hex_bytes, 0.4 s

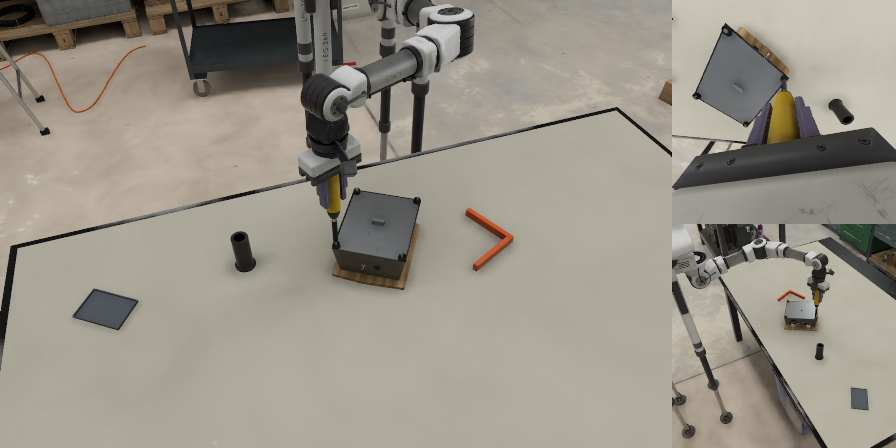R -33 722 776, 1 100 0, -80 1 -61, 30. Base. Camera 954, -3 72 70, 100 4 0

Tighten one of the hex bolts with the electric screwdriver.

800801822800800800D0E800800800
